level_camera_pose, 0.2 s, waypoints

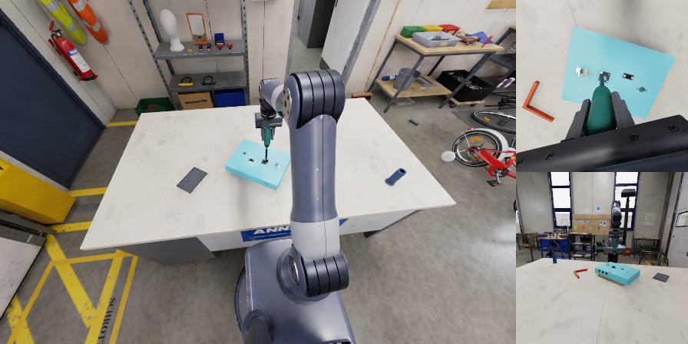R 44 545 593, 0 100 -1, -99 0 -11, 31. Base. Head -6 54. Camera 801, 0 81 59, 100 0 0
R511636398500600499401500489031 B500500500 E500500

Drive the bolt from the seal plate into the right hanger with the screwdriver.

R511638398500600500401500489001
